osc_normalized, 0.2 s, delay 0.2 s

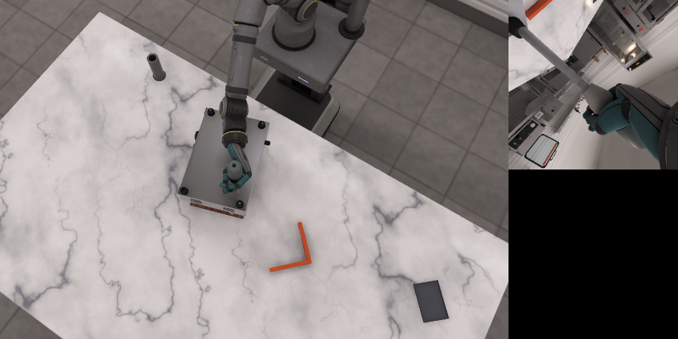R 686 156 1091, 100 -3 -6, 3 100 6, 0, tips 12 38 100, 19 38 102, 3 26 95. Base. Camera 879 361 2072, -27 -17 -95, -54 84 0

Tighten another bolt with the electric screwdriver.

[0.001, -0.001, -0.006, 0.000, 0.000, 0.000, 1.00, 0.000, 0.000, 0.000, 0.000, 0.000, 0.000, 0.000, 0.000, 0.000, 0.000, 0.000, 0.000]
